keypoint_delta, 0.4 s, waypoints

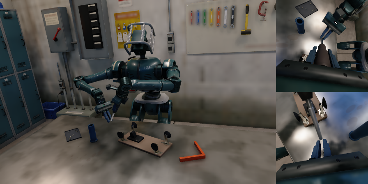R -250 595 1219, 39 79 -47, -77 0 -64, 10. L -180 470 1138, -40 80 45, 50 -22 84, 36. Base. Camera 677, -3 32 95, 100 10 0

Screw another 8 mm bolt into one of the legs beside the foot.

R430490488474528538482518519 L557440451498527447540512504
